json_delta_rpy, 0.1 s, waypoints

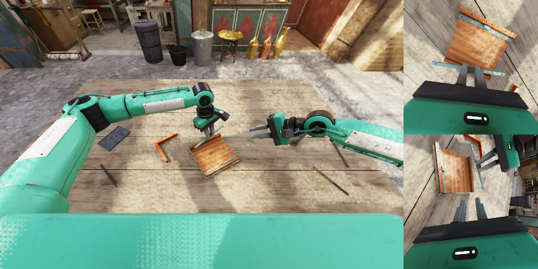R 492 -218 175, 33 69 -65, 58 39 72, 23. L 527 -39 119, -9 -17 -98, -67 74 -6, 17. Base. Head 0 52. Camera 130 -2 632, 61 0 -79, 0 -100 0

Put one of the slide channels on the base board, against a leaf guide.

{"right": {"position": {"x": -39.5, "y": -97.1, "z": -32.0}, "rotation": {"roll": -8.0, "pitch": 20.8, "yaw": -21.2}, "grip": 0.20}, "left": {"position": {"x": 10.4, "y": 7.1, "z": -59.7}, "rotation": {"roll": 9.5, "pitch": -4.9, "yaw": -13.0}, "grip": 0.00}, "base": {"forward": -0.1, "left": 0.7, "turn_left": 0.0}, "head": {"pan": 1.0, "tilt": 0.0}}
